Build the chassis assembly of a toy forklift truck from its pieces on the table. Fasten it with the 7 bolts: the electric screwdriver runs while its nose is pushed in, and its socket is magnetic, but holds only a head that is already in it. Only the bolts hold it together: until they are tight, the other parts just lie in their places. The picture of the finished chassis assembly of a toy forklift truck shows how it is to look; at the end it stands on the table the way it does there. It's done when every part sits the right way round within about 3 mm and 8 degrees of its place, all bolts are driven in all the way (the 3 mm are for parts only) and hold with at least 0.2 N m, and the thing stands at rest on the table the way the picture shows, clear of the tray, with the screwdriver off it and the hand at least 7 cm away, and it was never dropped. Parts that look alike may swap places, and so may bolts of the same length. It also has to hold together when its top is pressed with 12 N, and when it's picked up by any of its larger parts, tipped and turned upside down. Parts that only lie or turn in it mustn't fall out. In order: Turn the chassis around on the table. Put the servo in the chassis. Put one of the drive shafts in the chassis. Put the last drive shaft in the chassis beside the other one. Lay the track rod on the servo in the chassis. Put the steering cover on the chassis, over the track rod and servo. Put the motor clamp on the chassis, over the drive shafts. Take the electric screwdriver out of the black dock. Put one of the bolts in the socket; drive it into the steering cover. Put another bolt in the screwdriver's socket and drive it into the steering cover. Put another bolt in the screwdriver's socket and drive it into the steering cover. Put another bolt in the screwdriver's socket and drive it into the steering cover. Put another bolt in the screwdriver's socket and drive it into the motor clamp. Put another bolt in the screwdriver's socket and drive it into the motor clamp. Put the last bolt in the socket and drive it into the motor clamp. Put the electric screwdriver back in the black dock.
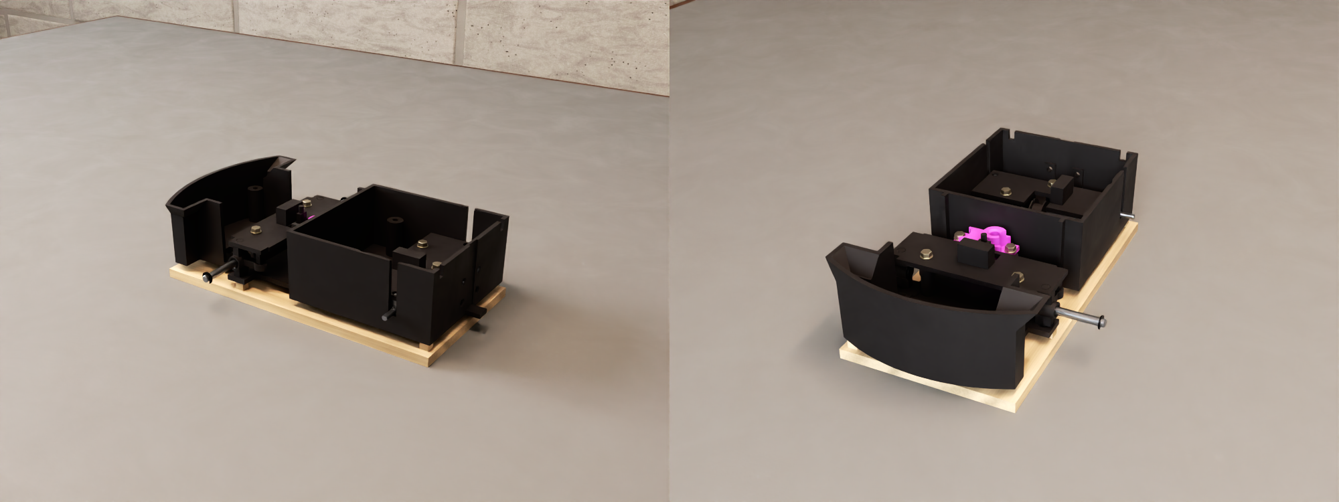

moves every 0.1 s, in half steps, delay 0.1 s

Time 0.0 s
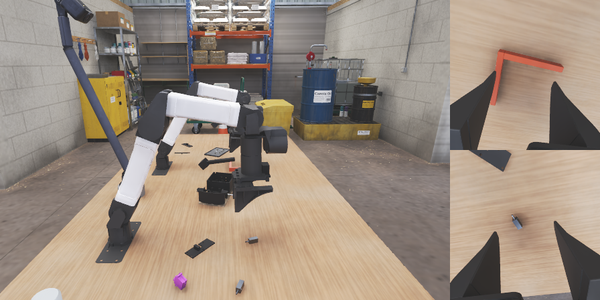C517 R508595433500600502499498600075 L506599578500600498498502600075

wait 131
R501502506500502500500
R504504524499510503500
R507508547497518503500
R508508575496522506500
R508510601494520507500
R503514614492520508500
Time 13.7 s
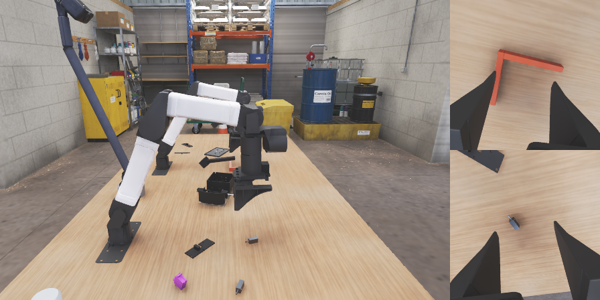C517 R509595439500600502504498600075 L506599578500600498498502600075

R494516618492518508476
R487518612
R485518602492516506460
R484516585492518506473
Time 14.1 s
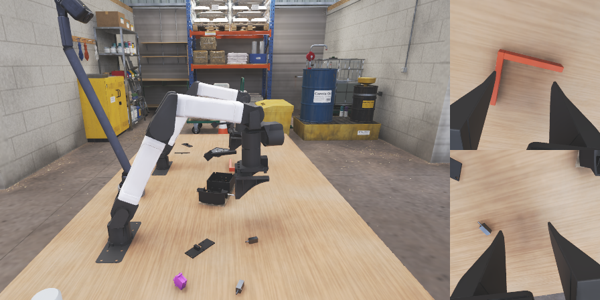C517 R509597455499600502507498600051 L506599578500600498498502600075

R484516576491520504500
R483514572491522504500
R479516578491522504500
R474518592491522504500
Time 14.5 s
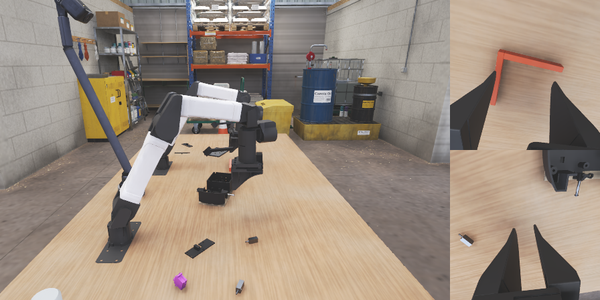C517 R507598469498600501513499599024 L506599578500600498498502600075

R466520604491522504500
R457518609490522502500
R452516612492520501500
R447518610492520501500
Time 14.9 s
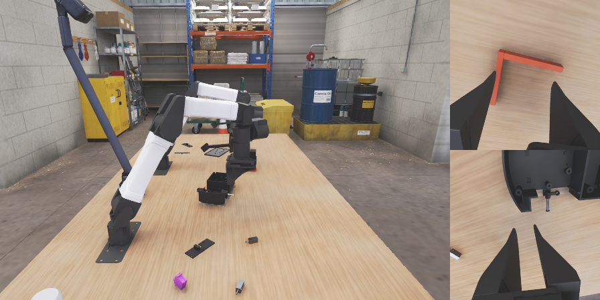C517 R502599482498600501517500598024 L506599578500600498498502600075

R448520609493518499500
R462526605496514495500
R476532591498510494500
R483542557497508497500
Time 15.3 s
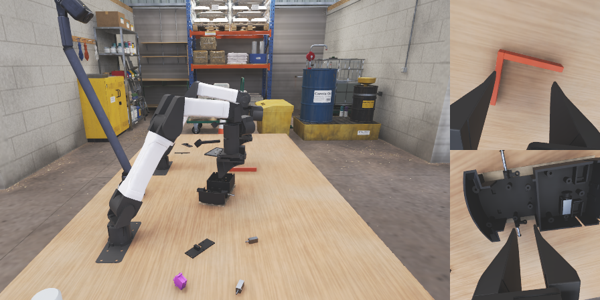C517 R493601501499600501521500598024 L506599578500600498498502600075

R489550524494508501500
R496548506492508501500
R498546496
hold
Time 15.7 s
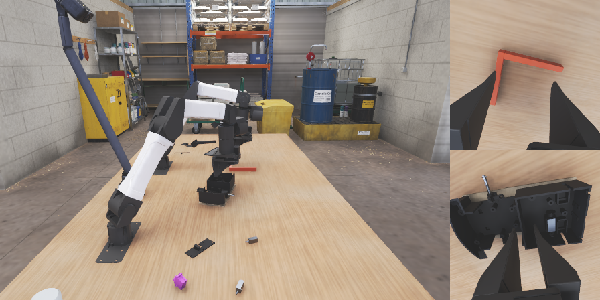C517 R491604506498600500523500597024 L506599578500600498498502600075

hold
hold
hold
hold
hold
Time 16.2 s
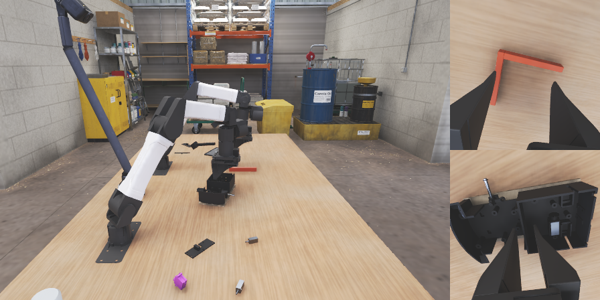C517 R490605506498600500524501597024 L506599578500600498498502600075

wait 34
R508524499497504499500
R513518501502508499500
R519516503508512499500
R517522499508512499500
R517528495506512499500
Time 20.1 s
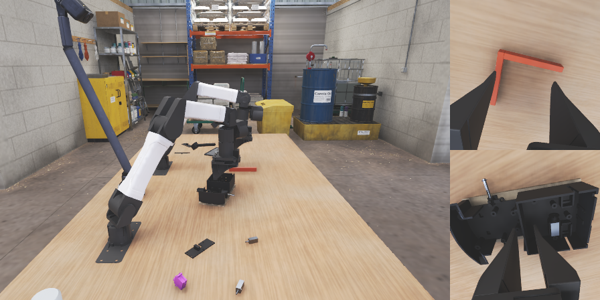C517 R491606505498600500525501597024 L506599578500600498498502600075

R516526496506512499500
R512518502
R509512507
R507508506506506499500
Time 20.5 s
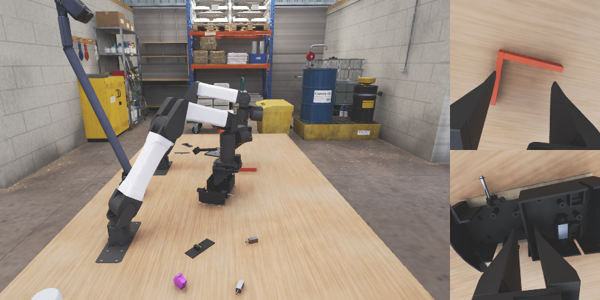C517 R492610503497600499528502596024 L506599578500600498498502600075

R507504506
R505502507
hold
hold
